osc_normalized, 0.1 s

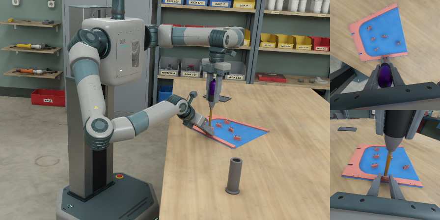R 550 46 28, 25 75 -61, 95 -31 0, 28. L 550 49 179, 0 0 -100, 95 -31 0, 34. Base. Camera 1167 -1331 632, -50 80 -33, 84 54 6

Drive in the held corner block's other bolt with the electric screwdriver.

[0.000, 0.000, 0.000, 0.000, 0.000, 0.000, 1.00, -0.006, 0.004, -0.007, 0.000, 0.000, 0.000, 1.00, 0.000, 0.000, 0.000]
